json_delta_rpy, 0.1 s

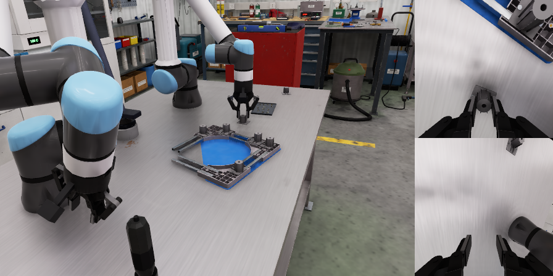R 364 -561 913, -44 15 -88, -90 -6 44, 43. L 404 277 802, -1 0 -100, -95 -30 1, 25. Camera 791 -895 1283, -39 81 -43, 91 41 -4

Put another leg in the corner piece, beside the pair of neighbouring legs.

{"right": {"position": {"x": -11.1, "y": -20.0, "z": -0.4}, "rotation": {"roll": -2.0, "pitch": -1.7, "yaw": -3.0}, "grip": 0.51}, "left": {"grip": 0.16}}
